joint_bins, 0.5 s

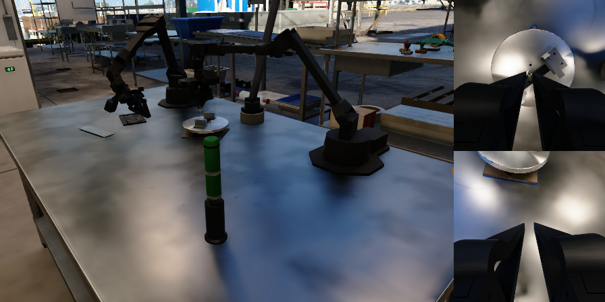R joints 24 22 100 46 68 48, 385 -179 71, -30 59 -75, 76 62 19, 12. L joints 72 39 53 0 86 -29, 230 -43 107, 1 -2 -100, -98 19 -1, 8. Camera 915 945 438, -58 -71 -40, -77 64 -3

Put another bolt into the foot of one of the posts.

111 95 169 65 105 103 48 129 133 140 128 114 127 0
